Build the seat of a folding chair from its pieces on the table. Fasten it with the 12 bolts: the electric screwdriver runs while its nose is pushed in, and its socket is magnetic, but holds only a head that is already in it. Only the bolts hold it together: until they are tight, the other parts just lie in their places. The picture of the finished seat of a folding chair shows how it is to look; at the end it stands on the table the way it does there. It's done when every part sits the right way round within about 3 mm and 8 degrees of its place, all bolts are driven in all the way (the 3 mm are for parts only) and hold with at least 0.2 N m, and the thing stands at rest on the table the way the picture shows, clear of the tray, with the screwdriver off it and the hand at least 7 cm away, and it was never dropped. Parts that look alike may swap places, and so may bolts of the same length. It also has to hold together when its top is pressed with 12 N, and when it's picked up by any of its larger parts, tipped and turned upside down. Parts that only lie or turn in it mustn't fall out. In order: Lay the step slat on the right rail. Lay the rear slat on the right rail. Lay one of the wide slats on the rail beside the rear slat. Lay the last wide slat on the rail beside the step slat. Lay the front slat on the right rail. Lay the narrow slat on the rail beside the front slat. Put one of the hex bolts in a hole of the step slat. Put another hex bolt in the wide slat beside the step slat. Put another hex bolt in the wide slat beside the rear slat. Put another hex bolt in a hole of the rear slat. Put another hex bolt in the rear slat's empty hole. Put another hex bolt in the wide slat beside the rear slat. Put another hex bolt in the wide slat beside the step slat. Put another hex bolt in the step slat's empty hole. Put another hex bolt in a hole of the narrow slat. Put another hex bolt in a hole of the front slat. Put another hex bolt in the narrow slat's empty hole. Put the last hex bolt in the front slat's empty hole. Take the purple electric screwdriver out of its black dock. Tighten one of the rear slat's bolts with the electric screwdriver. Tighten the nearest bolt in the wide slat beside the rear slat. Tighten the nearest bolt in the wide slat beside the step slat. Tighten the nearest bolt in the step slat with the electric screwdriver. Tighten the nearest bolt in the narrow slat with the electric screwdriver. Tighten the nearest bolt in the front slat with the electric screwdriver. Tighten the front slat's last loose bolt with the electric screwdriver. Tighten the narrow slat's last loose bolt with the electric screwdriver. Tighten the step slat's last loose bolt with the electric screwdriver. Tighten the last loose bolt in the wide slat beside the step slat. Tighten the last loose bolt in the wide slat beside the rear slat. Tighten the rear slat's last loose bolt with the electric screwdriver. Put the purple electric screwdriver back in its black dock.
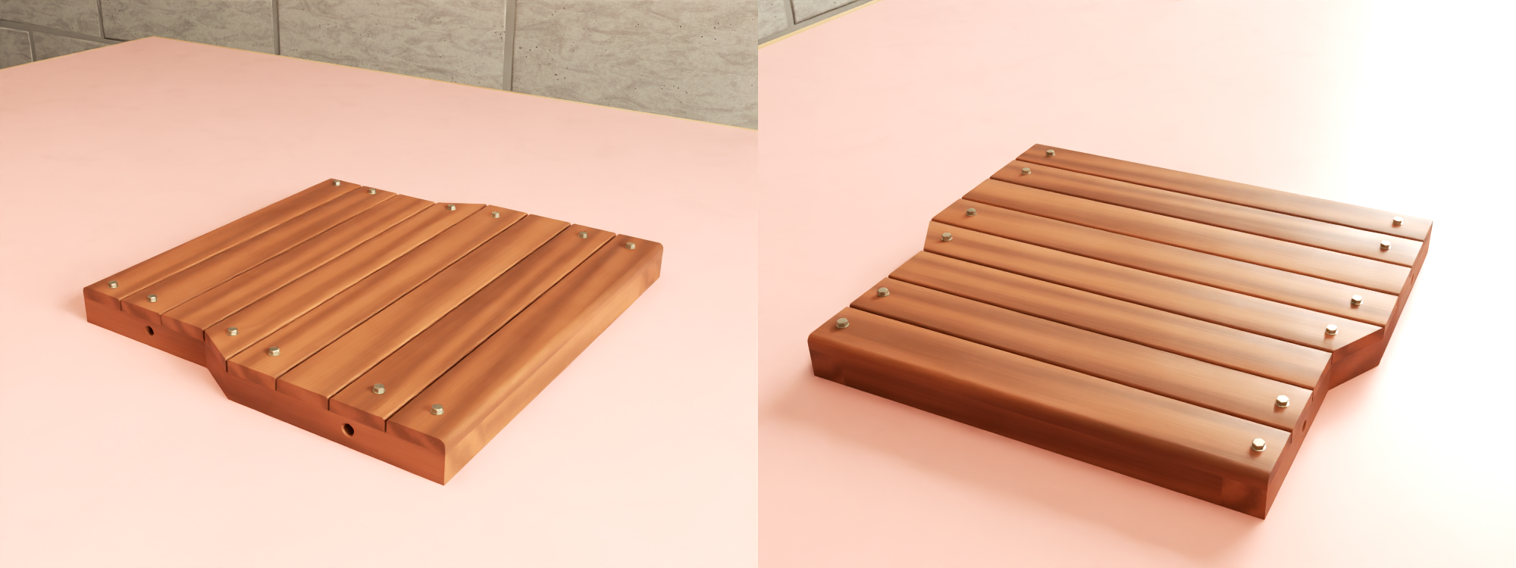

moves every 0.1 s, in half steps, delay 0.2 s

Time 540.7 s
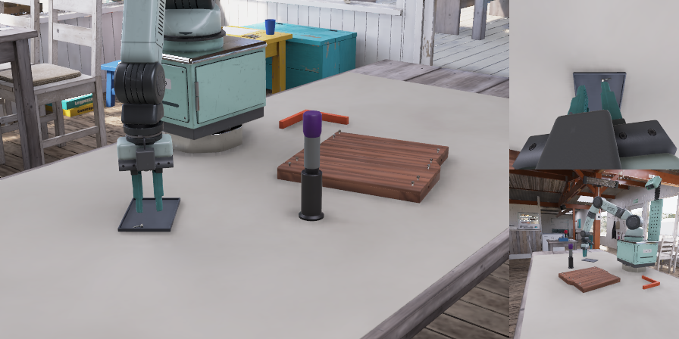C520 R449634572501600499401501487024e455506614

R498508498
hold
hold
hold
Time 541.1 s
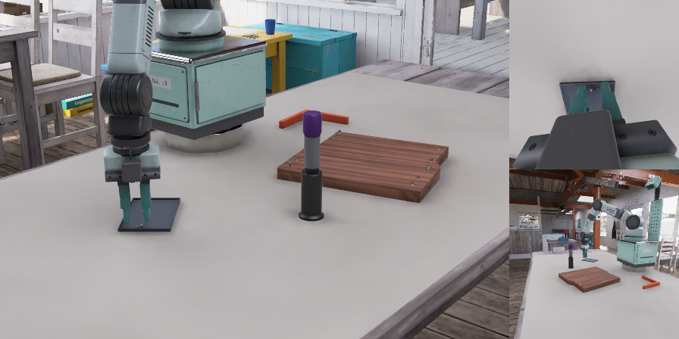C520 R445637570501600500401501490024e453510612

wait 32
R500502502
R498506504500502502500
R499508508
R501508508
R501508508
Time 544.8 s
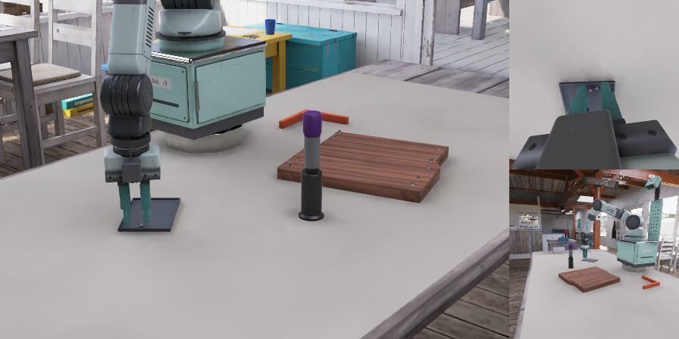C520 R445638570500600500400500490024e453510612

R501508508
R499508508
R499508508
R499508508
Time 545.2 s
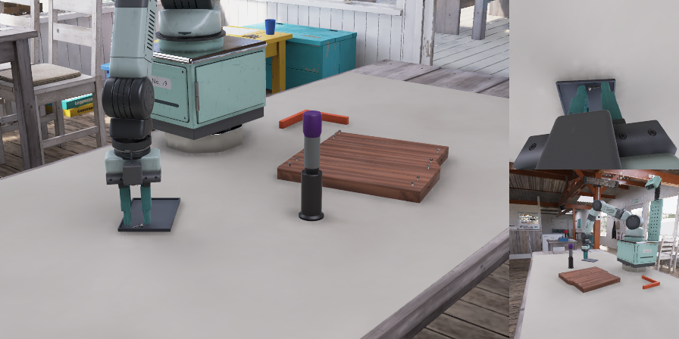C520 R445640572500600500400500490024e453510612

R499506508
R500506506
R500504504
hold
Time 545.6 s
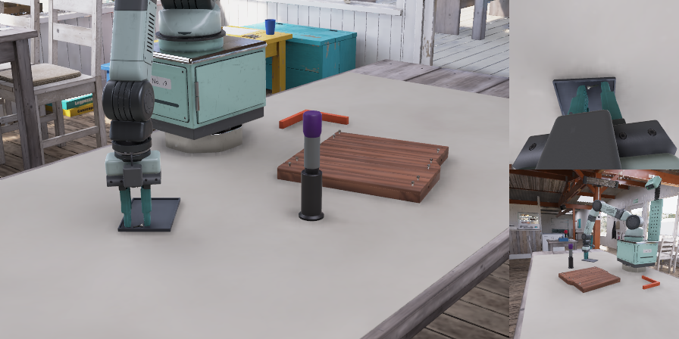C520 R445641573500600500400500490024e453511612

R500502500
hold
R500504500
R500500500
hold
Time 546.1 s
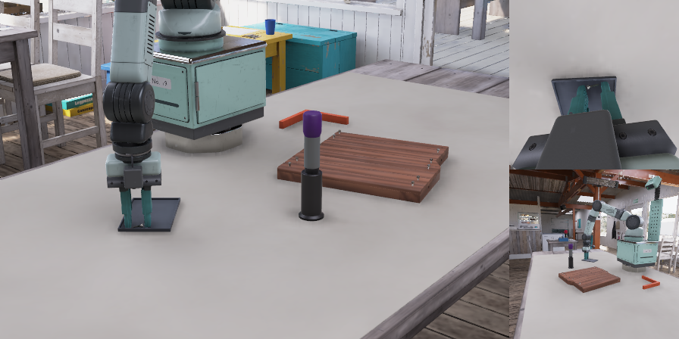C520 R445642574500600500400500490024e453511611

hold
hold
hold
hold
R500500500500500500492
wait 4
R500500502
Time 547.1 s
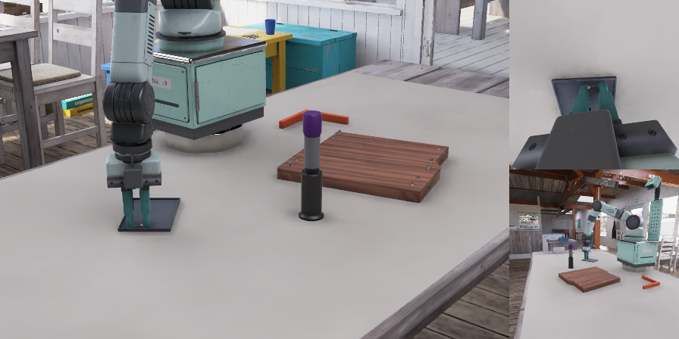C520 R445642574500600500400500490018e453511611

R498500506
R501500510
R501500512
R503500512
R501500510500500500506
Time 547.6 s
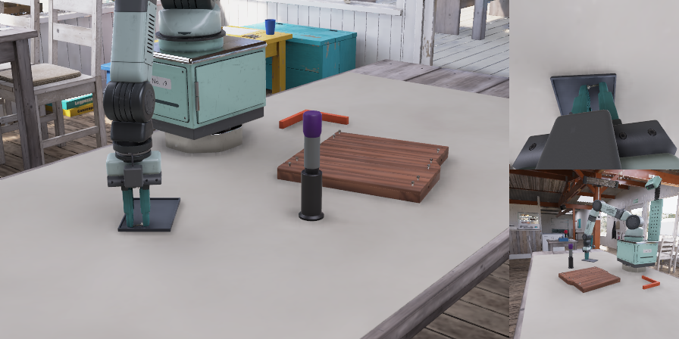C520 R445642575500600500400500490018e452511612

hold
hold
hold
hold
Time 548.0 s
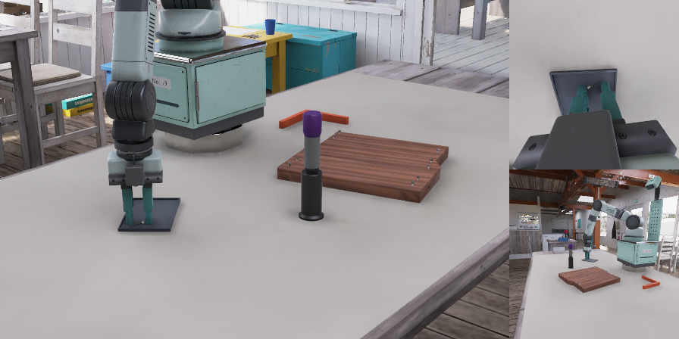C520 R445642577500600500400500490024e452510612

R500492498
R500482496
R501472486
R502470476
R502476474
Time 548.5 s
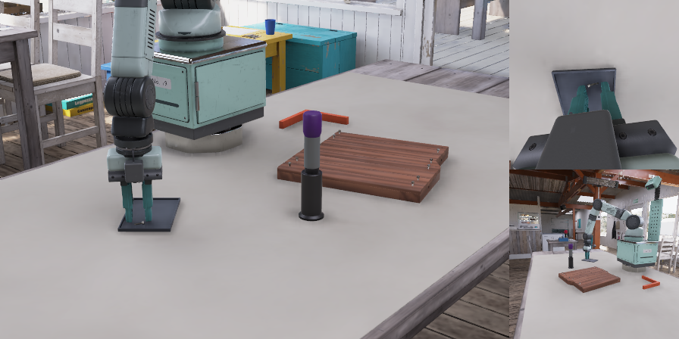C520 R445639576500600500400500490024e453509613

R502482478
R501490486
hold
hold
